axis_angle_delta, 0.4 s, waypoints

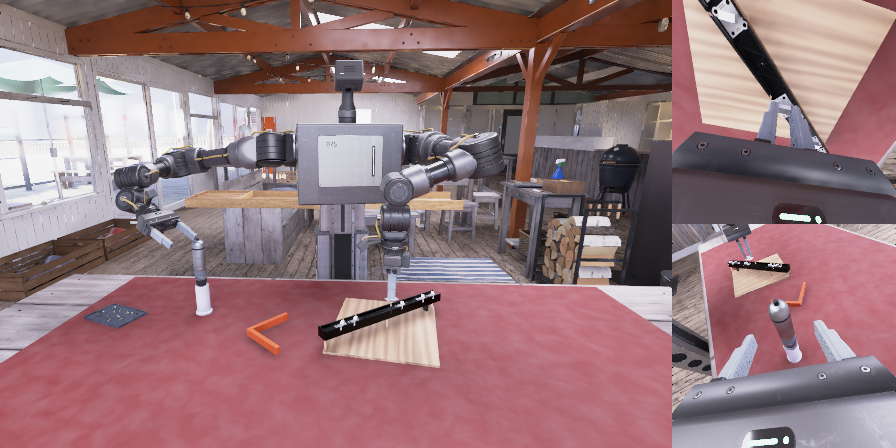R 269 -526 223, 44 76 -48, 87 -50 0, 81. L 442 70 103, 0 0 -100, -95 32 0, 17. Base. Camera 1359 -188 527, -96 11 -24, 11 99 0

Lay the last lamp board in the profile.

right rotation: -0.20 0.37 -0.90 0.1
left position: 0.1 -0.1 -0.7; rotation: 0.76 0.65 0.00 0.5; gripper: 1.6
base: 0.0 0.0 0.0
